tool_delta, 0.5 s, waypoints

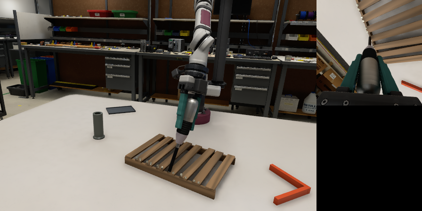R 86 256 614, -17 93 -32, 82 32 47, 36. Camera 428, 1 31 95, 100 -3 0

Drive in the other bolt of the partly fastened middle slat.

R499482488490501504490
